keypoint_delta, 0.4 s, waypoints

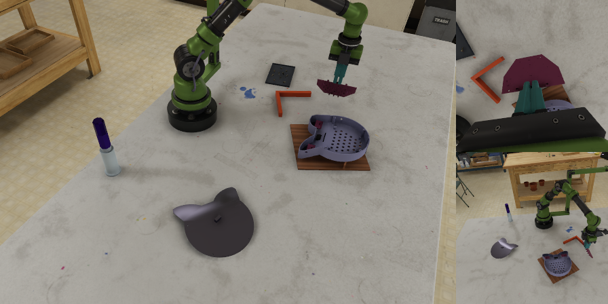R 380 683 1046, -3 100 -3, 94 1 -35, 4. Camera 811, 1 70 71, 100 -1 0

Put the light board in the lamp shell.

R495492444495499509478500498
